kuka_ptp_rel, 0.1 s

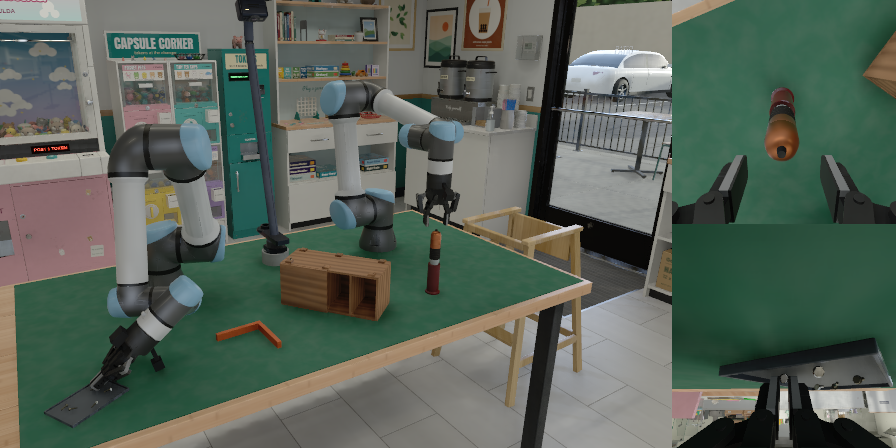R joints -25 34 130 189 135 -123, 502 -669 28, -3 -77 -64, 100 -4 0, 6. L joints -6 -8 112 104 90 -26, 492 332 249, 0 -1 -100, -34 -94 0, 55. Camera 1676 -737 758, -81 48 -32, 51 86 0

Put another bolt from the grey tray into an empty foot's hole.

R: PTP_REL {A1 0.00, A2 -1.02, A3 0.05, A4 -0.96, A5 0.00, A6 0.00}
R: GRIP(4.0)
